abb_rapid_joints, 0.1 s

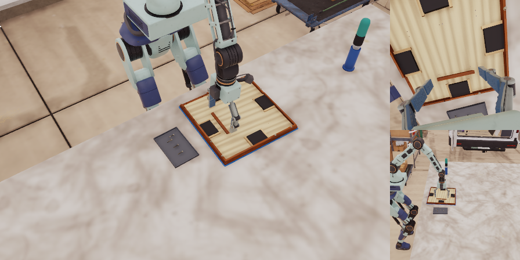R joints 4 42 -2 107 -1 31 88, 502 -56 41, -1 -3 -100, 100 -5 0, 126. Torso joints 344. Base. Camera 1214 -636 1099, -53 34 -78, 56 83 -1
MoveAbsJ [4.5,42.0,-1.8,107.0,-0.6,31.0,87.8], vmax, fine, tool0;
g_MoveTo 126.4;
Set_torso [344.0];
Set_base [0.0,0.0,0.0];

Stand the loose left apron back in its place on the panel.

MoveAbsJ [3.7,43.3,-2.3,107.0,-0.1,29.5,89.3], vmax, fine, tool0;
Set_base [0.0,-0.1,0.0];
